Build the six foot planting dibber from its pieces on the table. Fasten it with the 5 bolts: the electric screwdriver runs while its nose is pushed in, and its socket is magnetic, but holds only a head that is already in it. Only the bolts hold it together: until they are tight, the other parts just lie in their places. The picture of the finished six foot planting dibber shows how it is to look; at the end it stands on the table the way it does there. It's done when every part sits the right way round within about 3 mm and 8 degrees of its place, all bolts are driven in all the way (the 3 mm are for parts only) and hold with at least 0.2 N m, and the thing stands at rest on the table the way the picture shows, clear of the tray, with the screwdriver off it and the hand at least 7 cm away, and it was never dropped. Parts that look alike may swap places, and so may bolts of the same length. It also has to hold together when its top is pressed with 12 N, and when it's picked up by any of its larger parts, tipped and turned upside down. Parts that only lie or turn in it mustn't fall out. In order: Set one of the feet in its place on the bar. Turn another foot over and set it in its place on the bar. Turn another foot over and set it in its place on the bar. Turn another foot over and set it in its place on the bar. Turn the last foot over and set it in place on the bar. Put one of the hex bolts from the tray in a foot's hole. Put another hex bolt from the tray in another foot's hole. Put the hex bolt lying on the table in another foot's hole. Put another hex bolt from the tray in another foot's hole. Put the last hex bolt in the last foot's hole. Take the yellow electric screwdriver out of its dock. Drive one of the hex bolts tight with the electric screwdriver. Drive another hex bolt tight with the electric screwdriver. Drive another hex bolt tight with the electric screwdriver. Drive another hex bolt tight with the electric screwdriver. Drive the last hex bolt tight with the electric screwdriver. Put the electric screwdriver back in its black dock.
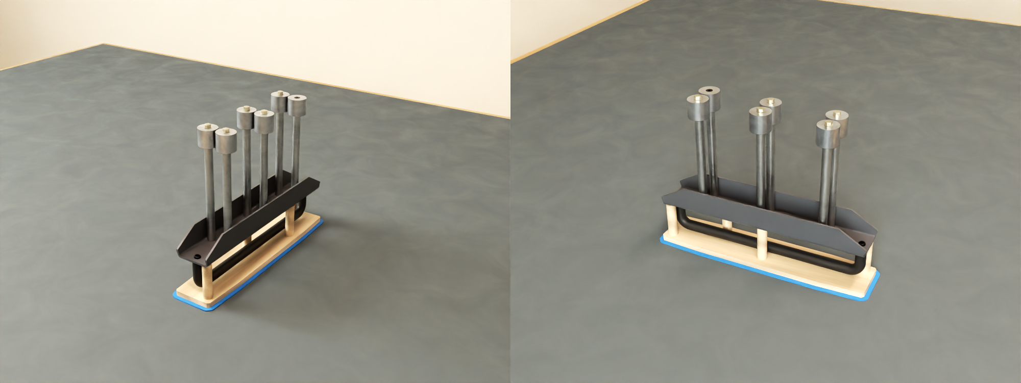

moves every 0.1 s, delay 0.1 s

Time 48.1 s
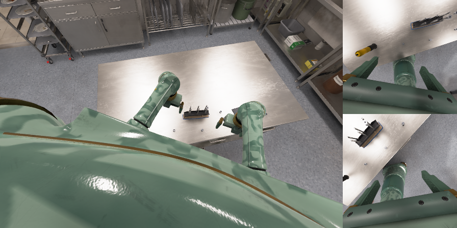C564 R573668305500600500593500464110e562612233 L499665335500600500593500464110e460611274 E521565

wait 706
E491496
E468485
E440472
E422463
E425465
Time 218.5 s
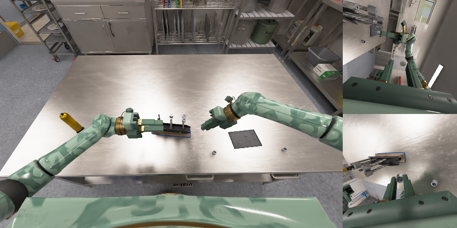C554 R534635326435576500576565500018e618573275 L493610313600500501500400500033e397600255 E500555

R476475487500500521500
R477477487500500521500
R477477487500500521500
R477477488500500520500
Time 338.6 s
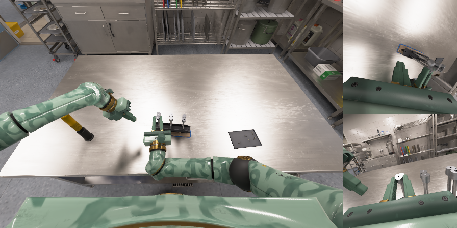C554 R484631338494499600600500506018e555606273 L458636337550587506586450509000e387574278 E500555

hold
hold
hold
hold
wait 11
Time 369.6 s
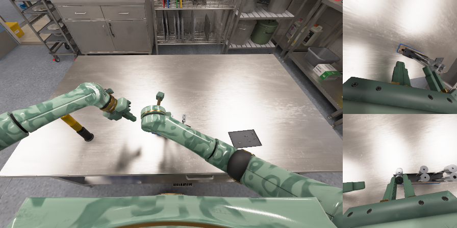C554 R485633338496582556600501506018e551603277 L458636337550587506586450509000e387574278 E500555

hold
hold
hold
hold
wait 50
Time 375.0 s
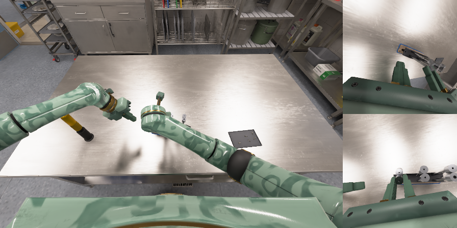C554 R485633338496582556600501506018e551603277 L458636337550587506586450509000e387574278 E500555

hold
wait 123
R501504501 L499500501
R501502501 L497500500
R501498501 L494500500
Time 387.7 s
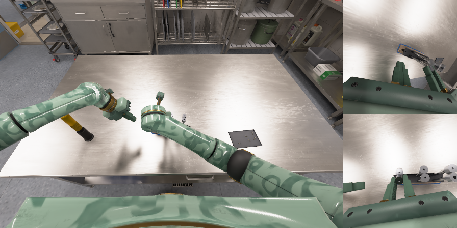C554 R485633338496583556600501506018e551603276 L458636337550587506586450509000e387574277 E500555

R501494501 L491500499
R501491501498500500500 L490500499
R501491501495500499500 L489500499
R500495499489500499500 L491500499
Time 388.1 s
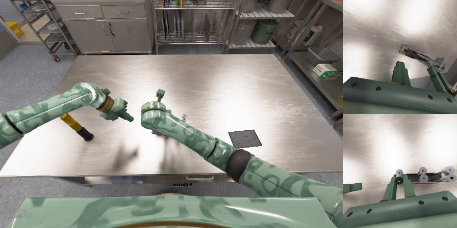C554 R485630338496586551600501506018e550603276 L453636336550587506586450509000e385573276 E500555

R500498498484501499500 L494500499
R500500497481501499500e480491506 L497500500
R500499497481500499500
R500499497484500499500
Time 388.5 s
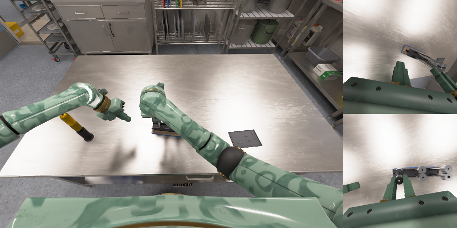C554 R485630337498595530600501505018e542599278 L452636336550587506586450509000e384573275 E500555

R500499498488500499500
R500499498
hold
R500499499500500500500
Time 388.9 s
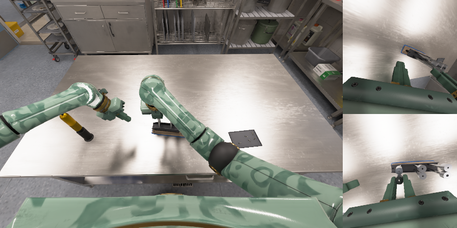C554 R485630336499598519600500505018e538597279 L452636336550587506586450509000e384573275 E500555

hold
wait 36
R500501499
R500502499
R500502498
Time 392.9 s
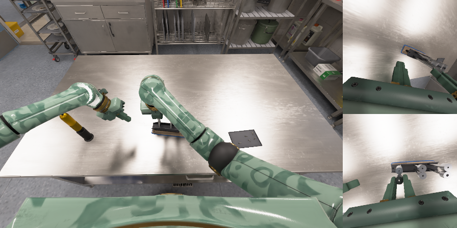C554 R485630336499598519600500505018e538597279 L452636336550587506586450509000e384573275 E500555

R499501499
R500501499
R500502500
R500503500
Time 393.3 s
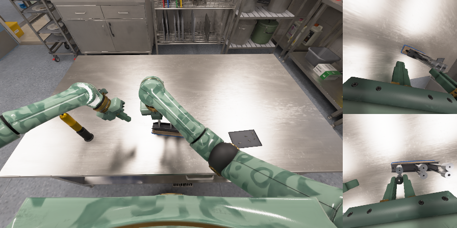C554 R485631336499598519600500505018e538597279 L452636336550587506586450509000e384573275 E500555

R500502500
R500501500
hold
R500500499
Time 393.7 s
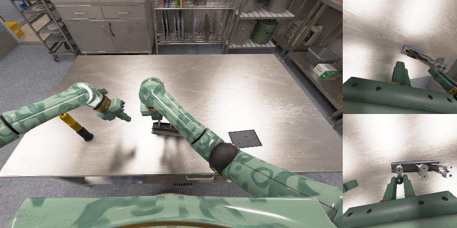C554 R485632336499598519600500505018e538597279 L452636336550587506586450509000e384573275 E500555

hold
hold
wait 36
R501501500
hold
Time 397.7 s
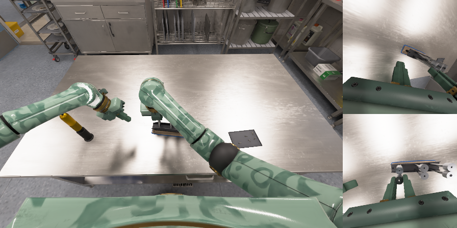C554 R485632336499598519600500505018e539597279 L452636336550587506586450509000e384573275 E500555

R500501501
R500501501
R500500501
R500500501
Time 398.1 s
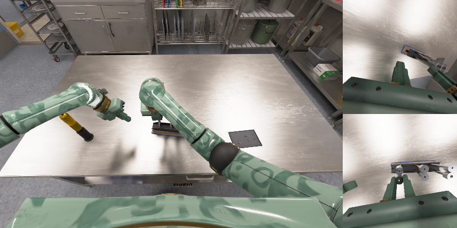C554 R485633336499598519600500505018e539597279 L452636336550587506586450509000e384573275 E500555

hold
hold
hold
hold
hold
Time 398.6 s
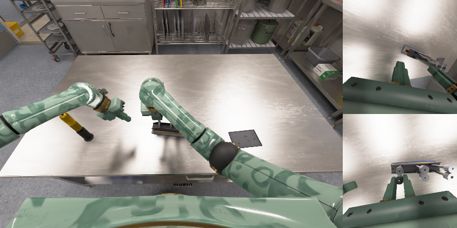C554 R485633337499598519600500505018e539597280 L452636336550587506586450509000e384573275 E500555

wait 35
R501500500
R501502500
R501503499
R501503499
R501503500
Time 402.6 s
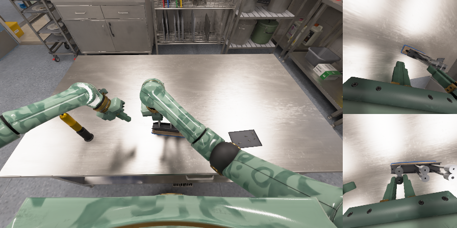C554 R485634337499598519600500505018e539597279 L452636336550587506586450509000e384573275 E500555

R500504500
hold
hold
hold
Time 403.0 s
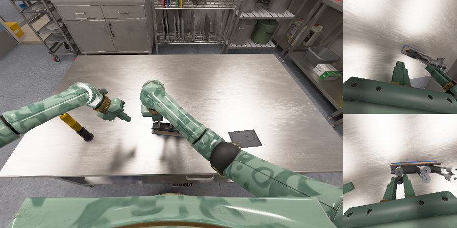C554 R485635337499598519600500505018e539597280 L452636336550587506586450509000e384573275 E500555

hold
hold
hold
hold
hold
hold
hold
hold
hold
hold
hold
hold
hold
hold
hold
hold
hold
hold
hold
hold
hold
hold
hold
hold
hold
hold
hold
hold
hold
hold
hold
hold
hold
hold
hold
hold
hold
hold
hold
hold
R500500499
hold
R500501499
R500501499
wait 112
R500500500500500500514
R500500500500500500510
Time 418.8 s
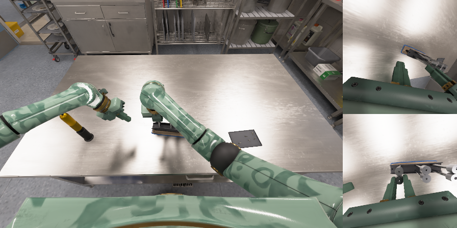C554 R485636336499598519600500505029e539598279 L452636336550587506586450509000e384573275 E500555

R500500500
hold
hold
R500495499
R501490500
